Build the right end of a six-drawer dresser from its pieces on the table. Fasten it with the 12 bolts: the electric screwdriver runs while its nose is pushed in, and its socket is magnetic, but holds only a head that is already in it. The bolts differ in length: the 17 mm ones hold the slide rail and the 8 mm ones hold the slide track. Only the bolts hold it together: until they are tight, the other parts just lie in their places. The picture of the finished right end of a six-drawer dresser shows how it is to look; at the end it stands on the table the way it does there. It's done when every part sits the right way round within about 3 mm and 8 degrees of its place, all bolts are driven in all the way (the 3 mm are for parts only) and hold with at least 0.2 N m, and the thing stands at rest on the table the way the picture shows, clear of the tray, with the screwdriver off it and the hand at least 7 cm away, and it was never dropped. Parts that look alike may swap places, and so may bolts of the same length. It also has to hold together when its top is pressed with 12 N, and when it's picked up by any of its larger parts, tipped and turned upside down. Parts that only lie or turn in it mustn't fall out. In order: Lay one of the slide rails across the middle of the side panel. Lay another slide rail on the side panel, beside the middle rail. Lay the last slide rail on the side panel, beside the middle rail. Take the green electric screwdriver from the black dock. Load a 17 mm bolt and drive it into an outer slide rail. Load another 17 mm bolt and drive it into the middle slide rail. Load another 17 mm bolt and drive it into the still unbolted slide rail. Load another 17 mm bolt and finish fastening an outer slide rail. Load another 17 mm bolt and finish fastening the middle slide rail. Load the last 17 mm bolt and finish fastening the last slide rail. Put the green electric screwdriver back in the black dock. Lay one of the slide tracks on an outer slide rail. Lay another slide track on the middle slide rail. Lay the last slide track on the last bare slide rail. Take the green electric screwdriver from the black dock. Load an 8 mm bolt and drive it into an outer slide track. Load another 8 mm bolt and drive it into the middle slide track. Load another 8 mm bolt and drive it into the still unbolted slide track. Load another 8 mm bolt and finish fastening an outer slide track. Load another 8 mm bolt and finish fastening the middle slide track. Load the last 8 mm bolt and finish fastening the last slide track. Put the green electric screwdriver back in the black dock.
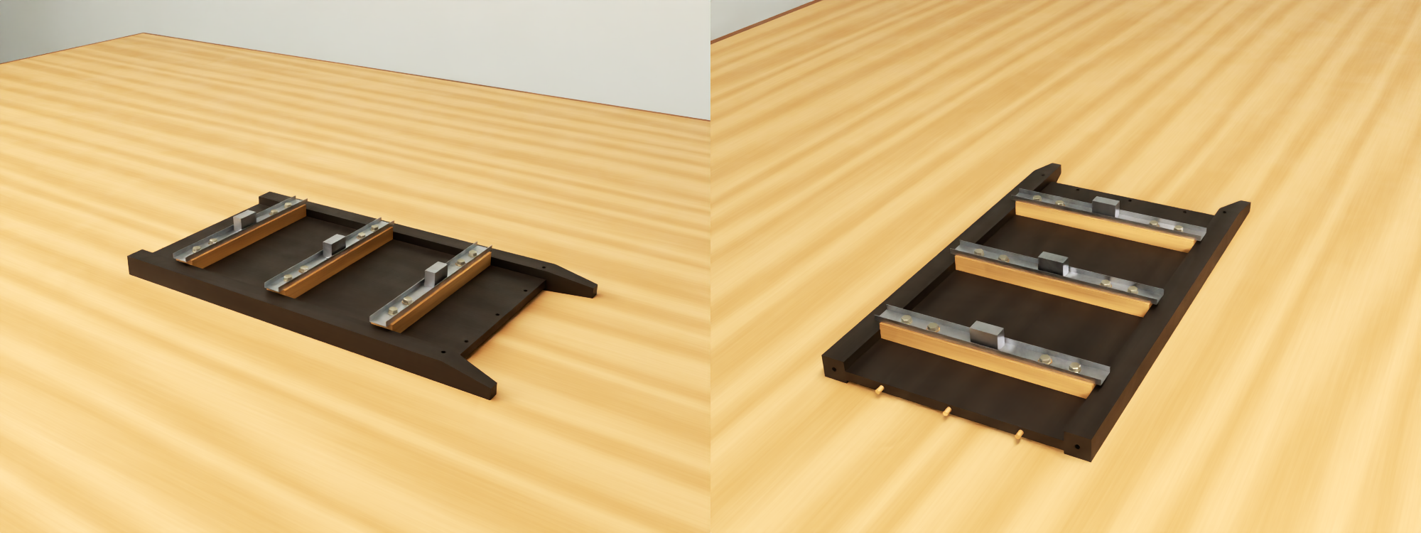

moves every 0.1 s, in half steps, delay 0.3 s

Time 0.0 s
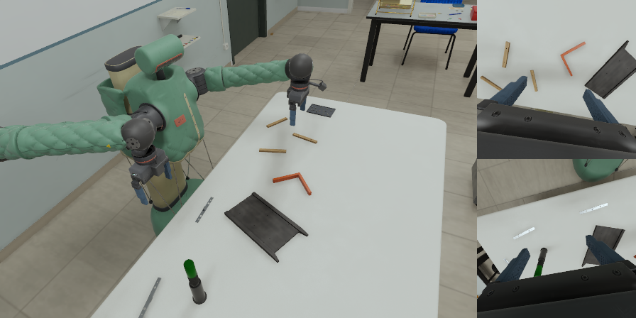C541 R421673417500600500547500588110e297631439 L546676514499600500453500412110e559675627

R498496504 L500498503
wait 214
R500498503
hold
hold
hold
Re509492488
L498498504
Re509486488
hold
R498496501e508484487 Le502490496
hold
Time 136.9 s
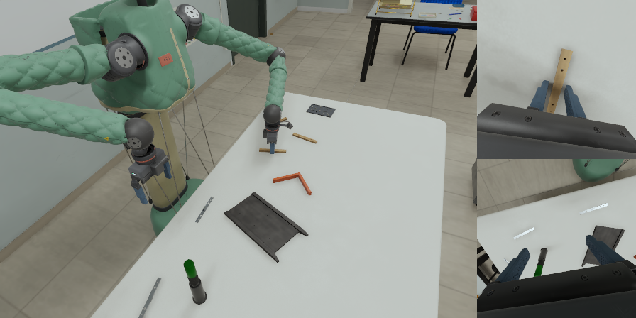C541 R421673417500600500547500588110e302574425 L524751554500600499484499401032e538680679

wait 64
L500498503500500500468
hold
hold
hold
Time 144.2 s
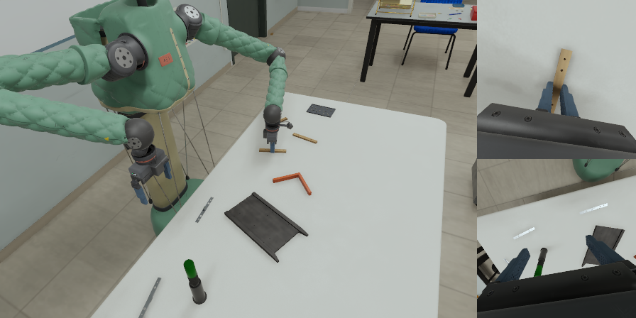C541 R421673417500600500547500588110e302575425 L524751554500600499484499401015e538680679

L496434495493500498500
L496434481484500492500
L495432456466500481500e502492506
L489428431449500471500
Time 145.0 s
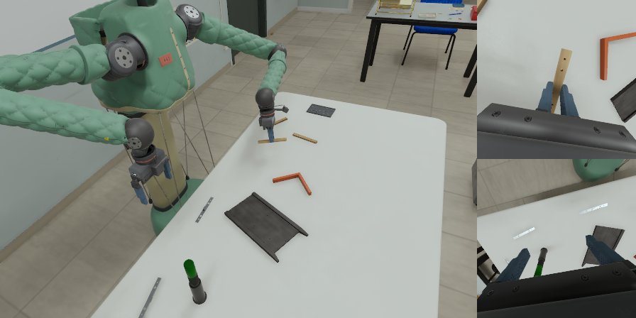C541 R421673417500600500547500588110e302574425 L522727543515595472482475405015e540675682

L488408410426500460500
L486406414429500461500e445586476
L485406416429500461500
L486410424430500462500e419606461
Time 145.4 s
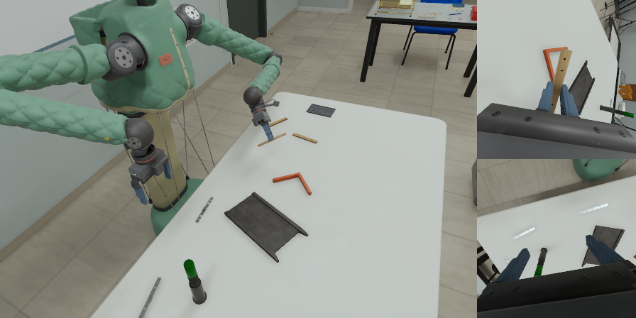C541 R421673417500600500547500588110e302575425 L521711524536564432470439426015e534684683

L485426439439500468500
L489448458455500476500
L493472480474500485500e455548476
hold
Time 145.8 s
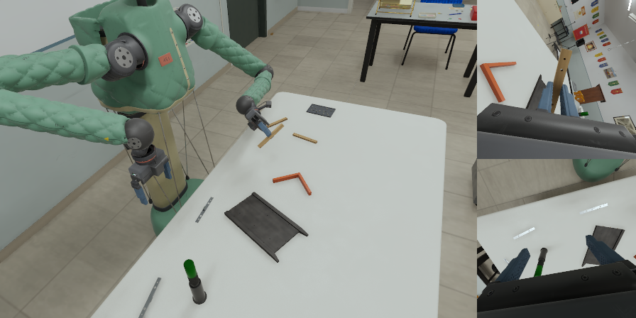C541 R421673417500600500547500588110e302575425 L518692507546515412451422461015e521703677

L500498503
hold
hold
hold
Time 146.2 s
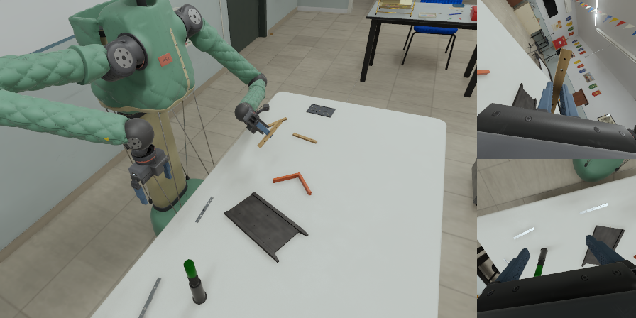C541 R421673417500600500547500588110e302575425 L517688503547497412444421474015e511714673

hold
hold
hold
hold
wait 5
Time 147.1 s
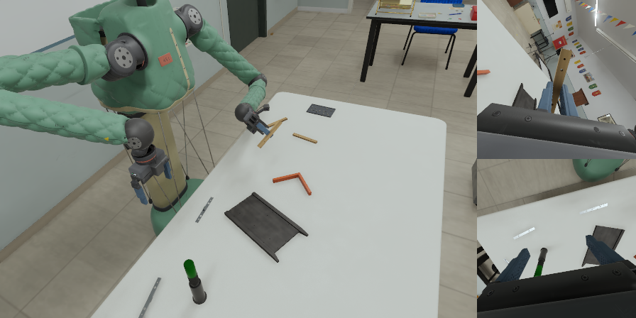C541 R421673417500600500547500588110e302575425 L517688503547497412444421474015e511714673

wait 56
L498506491503500508500
L494520472511498519500
L491536447523498535500e539484421
L488552430534496549500e550476393
L485560419540492557500
L483562416541488559500e527486358
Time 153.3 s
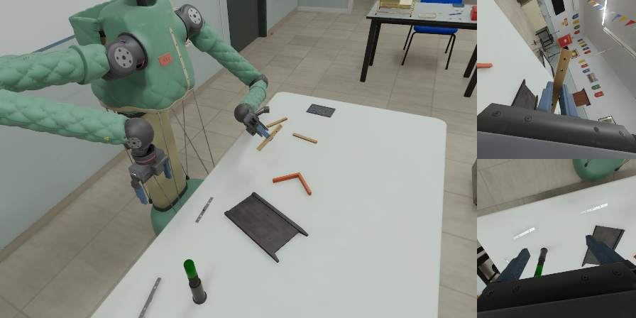C541 R421673417500600500547500588110e302575425 L516691498547506412452418469015e512714670

L481560417543486558500
L481560420543482558500e499490347
L481560424543478555500
L483560423545474551500
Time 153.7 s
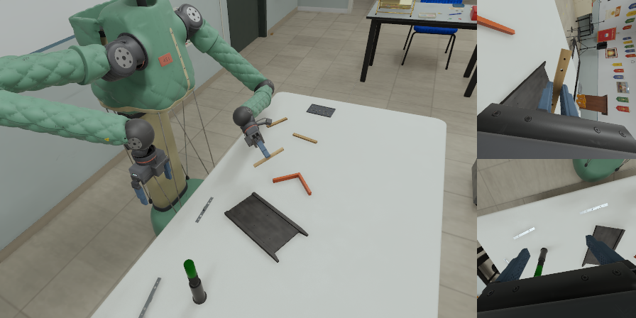C541 R421673417500600500547500588110e302575425 L514704481542547422489418444015e519711646

L481558424547472547500e458486339
L477558425549470546500
L475554429548468542500
L473550430549468539500e440462341
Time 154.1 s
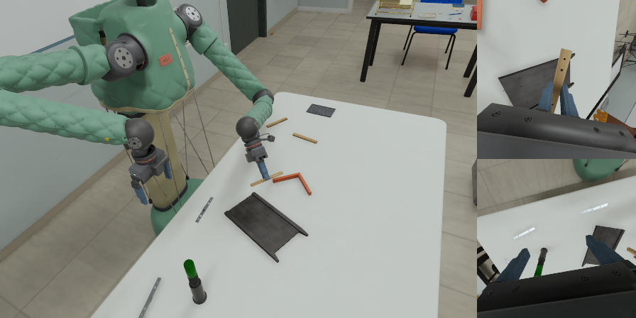C541 R421673417500600500547500588110e302575425 L510717464527581449528442423015e516710616

L477546442543472531500
L484544455534478522500
L491546474522486513500
L496548488511492504500
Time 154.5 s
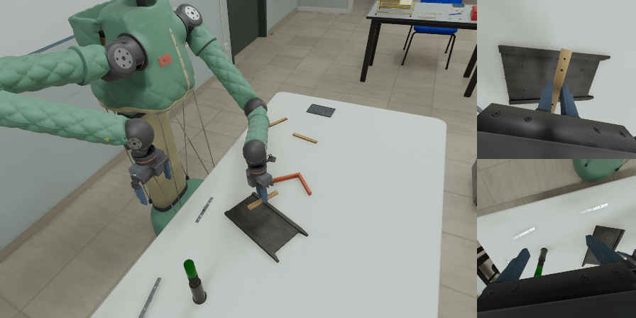C541 R421673417500600500547500588110e302574425 L505729448507599485557484420015e505705584

L499544498
L498536501500500500500
L498520501
L498508501
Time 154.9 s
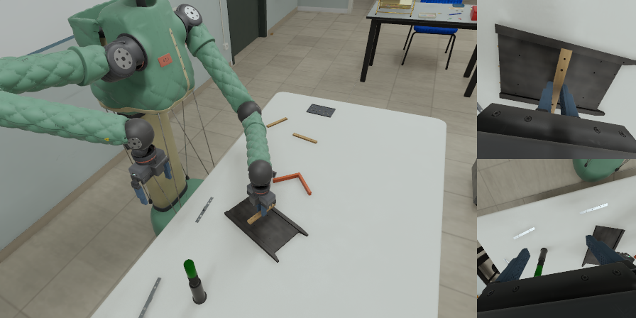C541 R421673417500600500547500588110e302574425 L504740443500600500565501424015e497700569

hold
hold
hold
hold
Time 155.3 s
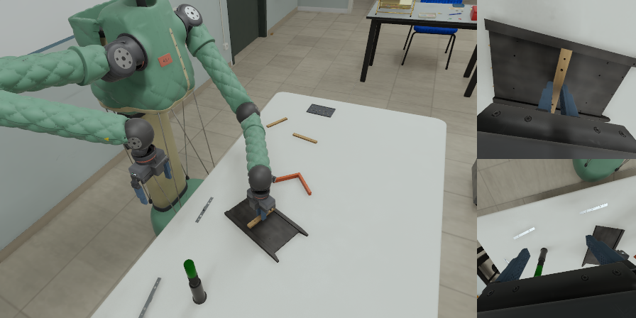C541 R421673417500600500547500588110e302574425 L503744442499600500565501424015e495702569

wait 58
L498498504
L498504507504500492500
L497510510508500487500
L496510505
L497508502
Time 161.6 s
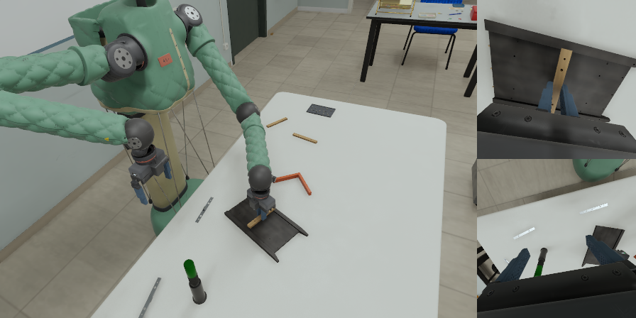C541 R421673417500600500547500588110e302574425 L503745443500600500565501424015e495702569

L496502501
L494498499
L494498499497500502500
L498502501496500505500
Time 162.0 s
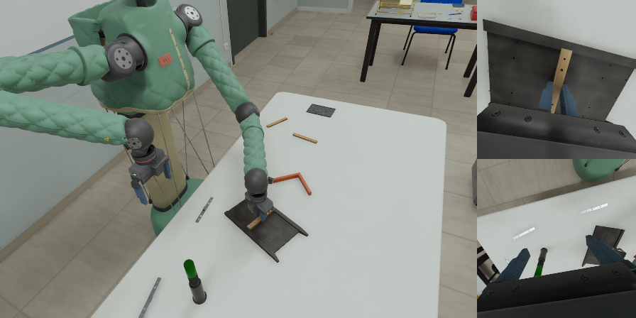C541 R421673417500600500547500588110e302574425 L503747443505600504565500424015e494701568

L500502503495500506500
L498502501495500506500
L498502501
L498502501497500502500
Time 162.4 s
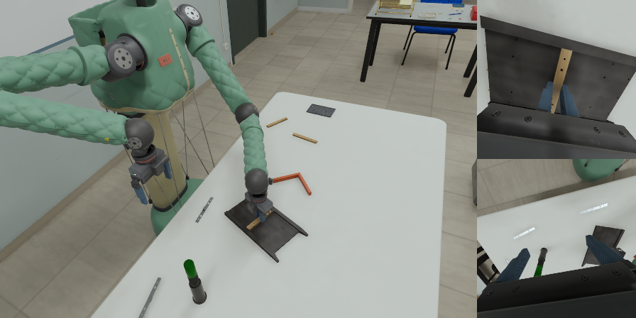C541 R421673417500600500547500588110e302575425 L502748443503600502565500424015e494702568

L500502503
L498502504
hold
L500498503
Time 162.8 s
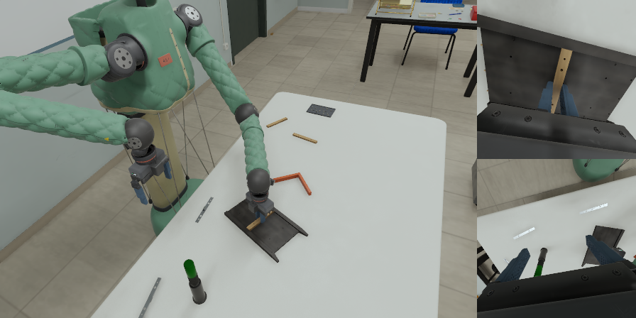C541 R421673417500600500547500588110e302574425 L502749443500600499565500424015e493703569

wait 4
Le410536472
hold
hold
hold
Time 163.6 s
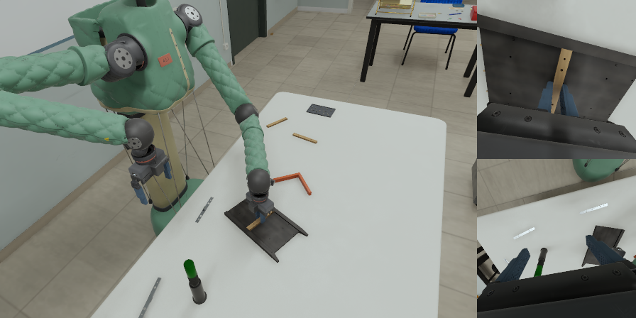C541 R421673417500600500547500588110e302575425 L502749443500600499565500424015e493704570

L500498503
hold
hold
hold
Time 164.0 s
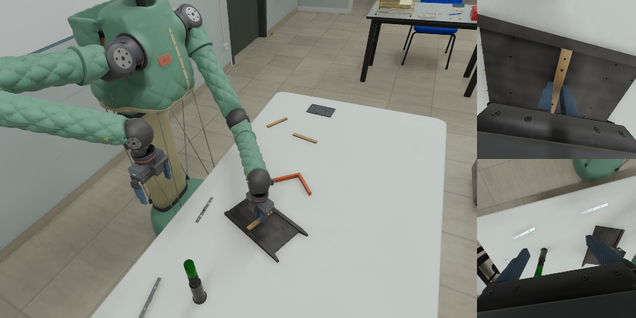C541 R421673417500600500547500588110e302574425 L502749443500600499565500424015e482709568

hold
hold
hold
hold
hold
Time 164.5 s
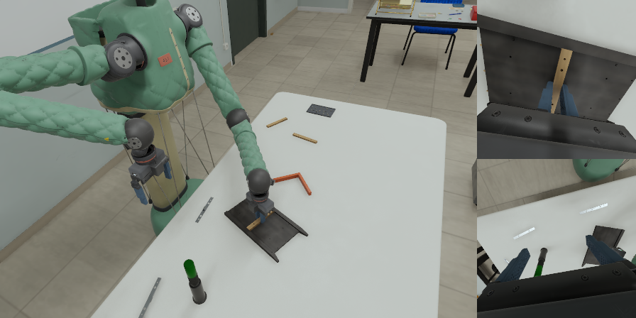C541 R421673417500600500547500588110e302575425 L502749443500600499565500424015e482709568

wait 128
L500498503502500499515
L500498503502500499513
hold
hold
hold
L498486504e510486490
L498472504e527478493
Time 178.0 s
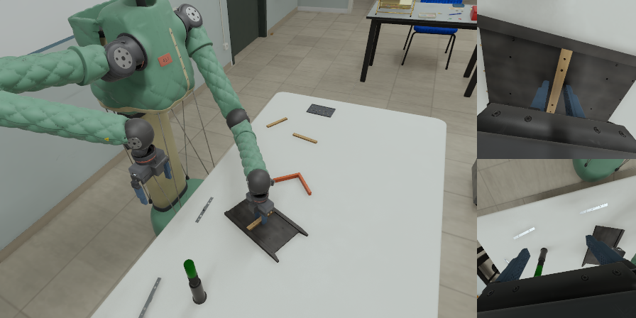C541 R421673417500600500547500588110e302575425 L502750443500600500565500424028e482709568

L500456503e534472492
L500442503498502501504e543464491
L506442515498516501500e551464502
L515450534500534500500
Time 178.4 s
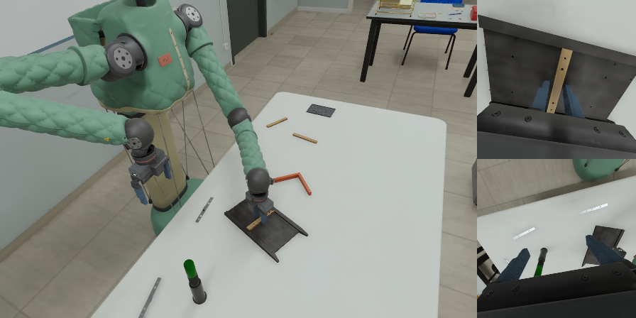C541 R421673417500600500547500588110e302575425 L502747443500600500565500424028e485708568

L526472555501552502500
L533484572501568502500e565492554
L539492583501578502500
L538494589500582500500
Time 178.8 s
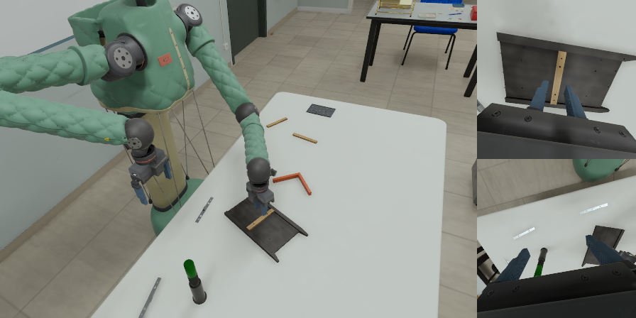C541 R421673417500600500547500588110e302574425 L504737446500600499556499417032e495703571

L535496588501578502500
L536496593501578502500e567480580
L538494591501580502500
L538494589501580502500
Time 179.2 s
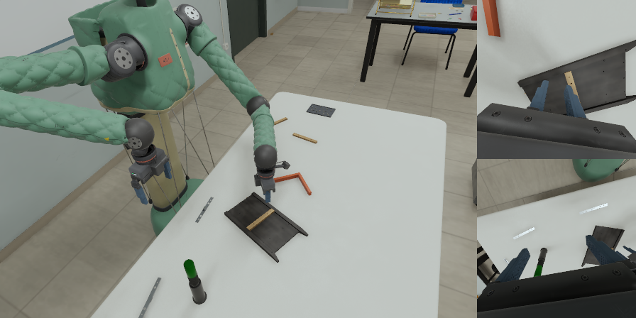C541 R421673417500600500547500588110e302574425 L511735461500600499506499400032e509703587

L537494584501578502500
L539496586501580502500
L536496585501580502500e553460575
L538492589501580502500
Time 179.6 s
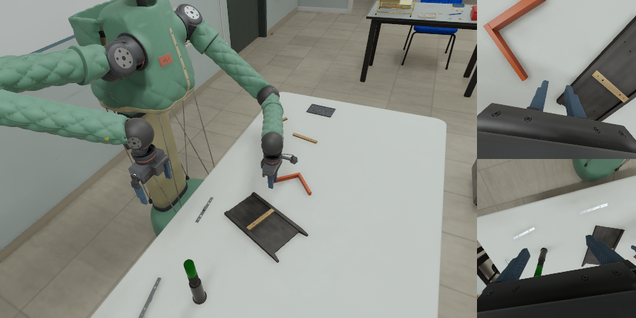C541 R421673417500600500547500588110e302574425 L518735480500600500452500412032e523698605

L538490589501578502500
L534494587501576502500
L533494585500578500500
L536494585500578500500
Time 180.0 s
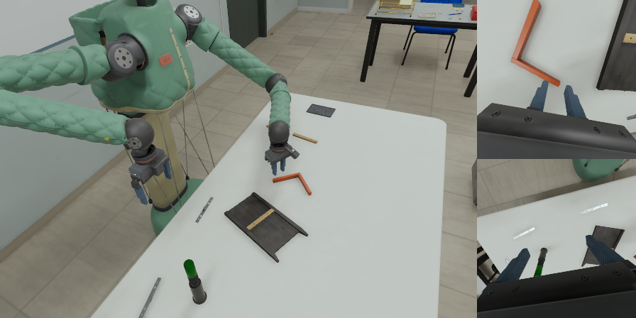C541 R421673417500600500547500588110e302574425 L526734498500600500411500453032e535691624

L540492587501578502500
L543496592501580502500
L542496591500580500500
L538500589500578500500e517452574
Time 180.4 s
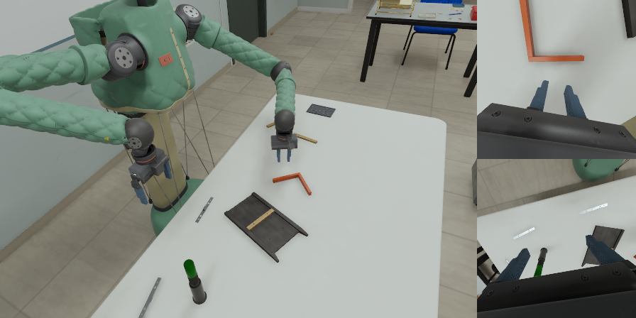C541 R421673417500600500547500588110e302574425 L534733515500600500400500507032e542682641

L536498585501578502500
L537498590501580502500
L535496588500578500500
L537492584500580500500
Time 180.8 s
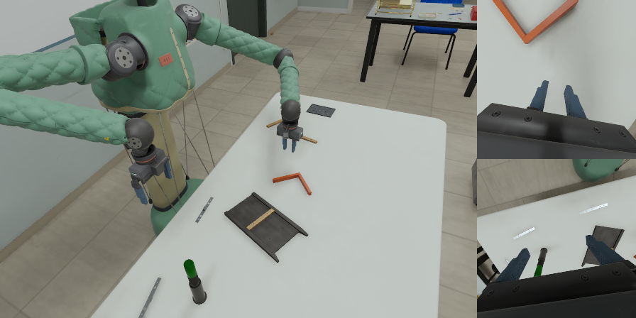C541 R421673417500600500547500588110e302574425 L543733533500600501420500560032e546672659

L535492581500580500500
L535494581500580500500
L536494583500578500500
L535496584501578502500
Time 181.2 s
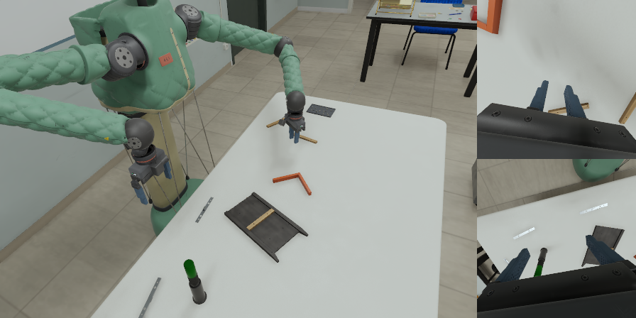C541 R421673417500600500547500588110e302574425 L550732551500600501465500594032e547663676

L532496581500574500500e490460557
L531500579500572500500
L522512561500556500500
L514530539500536500500
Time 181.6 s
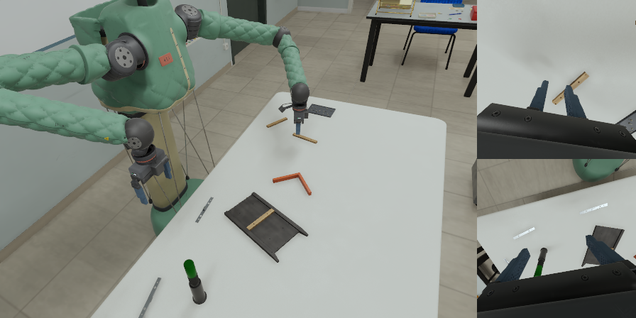C541 R421673417500600500547500588110e302574425 L558732567500600500521500598032e546655691

L508538521500520500500
L503534510
L499522506
hold
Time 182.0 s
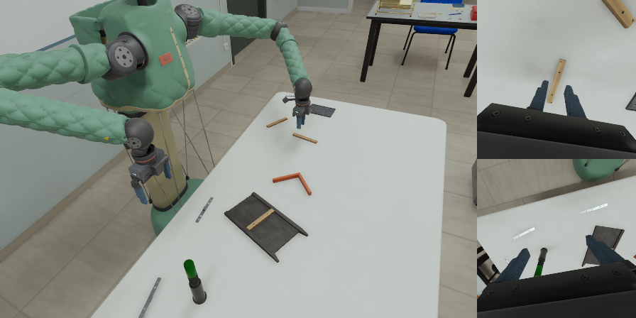C541 R421673417500600500547500588110e302574425 L563735580501600500559500581032e543649701

hold
hold
hold
hold
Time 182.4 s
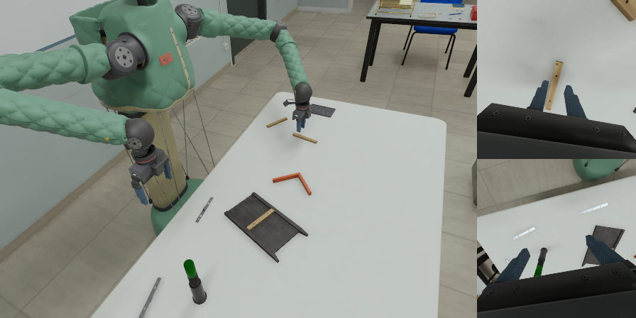C541 R421673417500600500547500588110e302574425 L563740581501600500561500579032e542651701

hold
hold
hold
hold
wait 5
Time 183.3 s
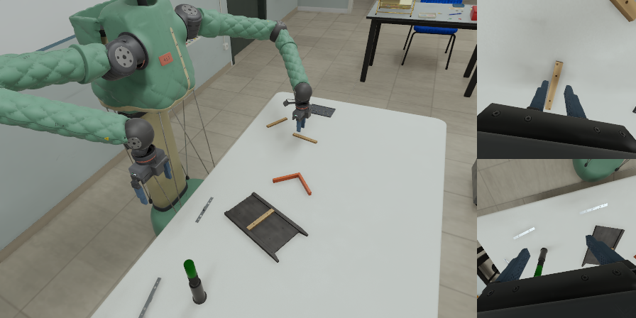C541 R421673417500600500547500588110e302574425 L563740581501600500561500579032e542651701

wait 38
L497506502
L497518502
L494530502498500501500
L494538502
L494538502
L497530502
L500520503
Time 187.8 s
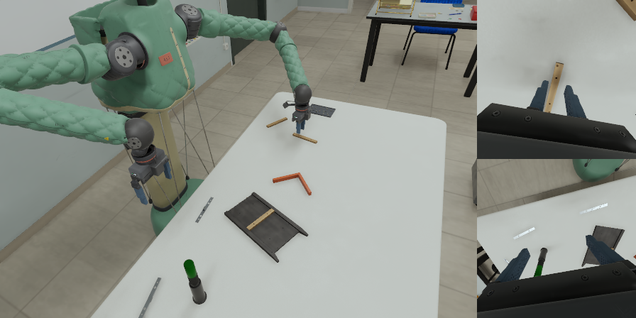C541 R421673417500600500547500588110e302574425 L563744581500600500561500579032e542653701

L500514503
hold
hold
hold
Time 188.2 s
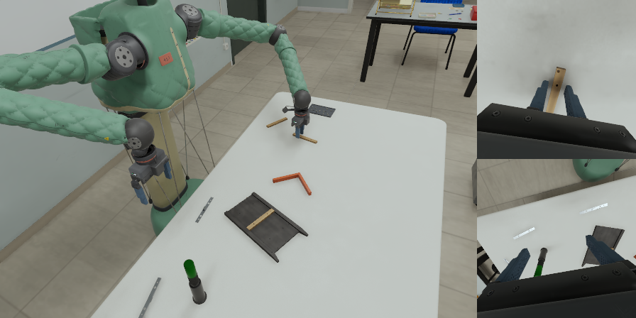C541 R421673417500600500547500588110e302574425 L562751581500600500561500579032e541656700

hold
Le493526498
hold
L497500502
hold
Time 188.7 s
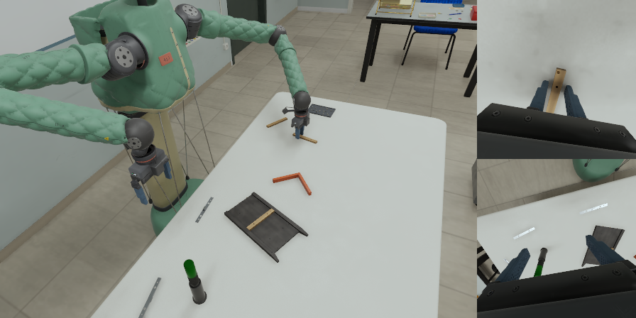C541 R421673417500600500547500588110e302574425 L562751581500600499561500579032e541656699

hold
hold
hold
hold
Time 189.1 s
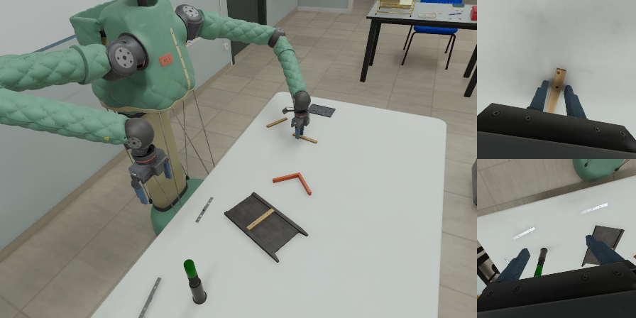C541 R421673417500600500547500588110e302574425 L562752581500600499561500579032e540659700

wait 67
L500498503500502500468
hold
hold
hold
R500498503500500500460
R510504513505494496460 L500488503
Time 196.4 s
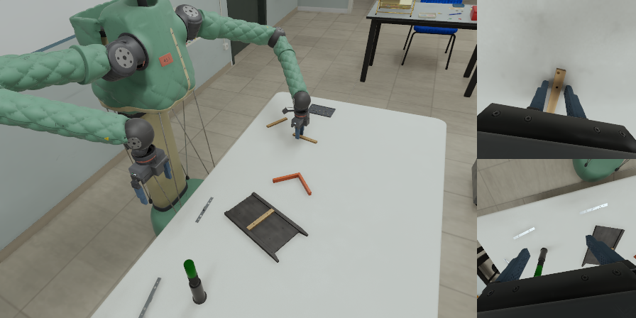C541 R421673417500600500547500588110e302575425 L562752581500600500562500579026e540659700

R524512529511484492460 L500474503
R544524552521474485460 L500456503
R561536572531464477460 L500442500
R571540579534458472467 L495440494497494502500
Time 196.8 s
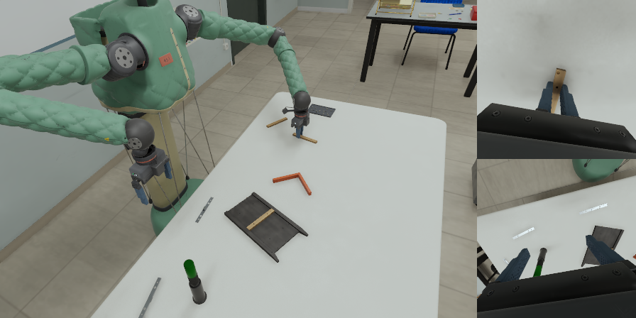C541 R422674418501600501546498589109e302576425 L562751581500600500562500579015e540659700

R571540579533458471500 L489446486492490506500
R571542579532460466500 L475454469482478513500
R569540576530462463500 L458458449471464519500
R571540576529462459500 L445462436466452528500
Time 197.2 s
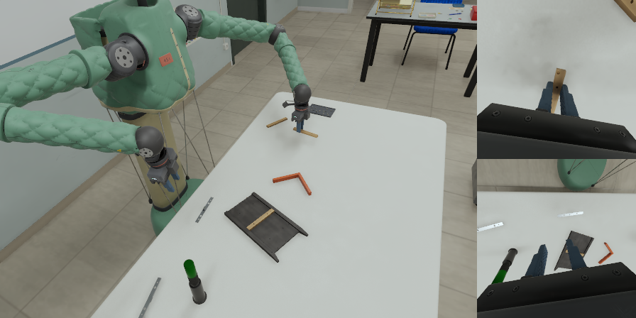C541 R434681431512597522522476595036e305590419 L562741581500600499561501580015e541655702

R570536578528464457500 L444466427463448535500
R571536577526466454500 L440470422463446540500e486532498
R571534572524468452500 L435474422465448543500
R573534573523472451500 L433470420466450548500
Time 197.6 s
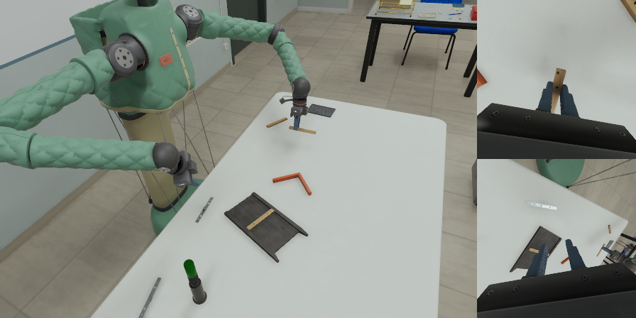C541 R449690446525584548485454588036e312611413 L555732571490598481539522589015e539657704

R576532573522474449500 L432468418468454551500
R575532574521478447500 L435464422472458556500
R573532575521480445500 L434460427472460560500
R571534577520482443500 L433458433474464562500e477558482
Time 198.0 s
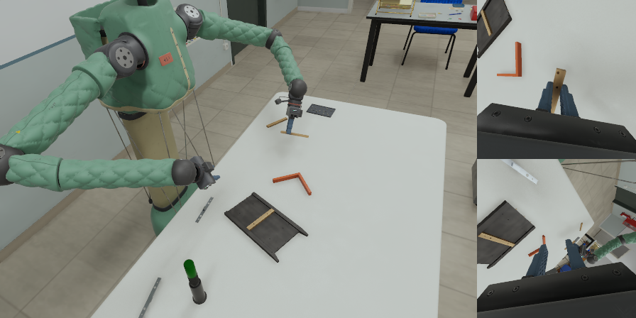C541 R464698462537562569450451571036e321635412 L542726554474583451494549587015e535664705

R569530573518486444500 L432456436475468563500
R569532573517490443500e560664575 L433456433477472567500
R568532572518494444500 L434460432480476570500
R561528569514496452500 L438460429479482573500
